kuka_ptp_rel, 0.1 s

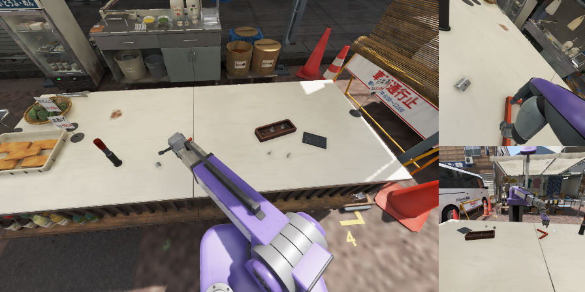R joints -34 76 95 -11 -44 18, 596 362 834, -7 -3 -100, 93 36 -8, 20, tips 15 20 122, 15 75 123, 6 36 87, -8 31 78, -18 32 71. Torso joints 683. Base. Head -5 54. Camera 29 166 1653, 59 -5 -81, -9 -100 0

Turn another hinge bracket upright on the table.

PTP_REL {A1 -1.39, A2 -0.10, A3 7.8, A4 0.40, A5 0.15, A6 -0.21}
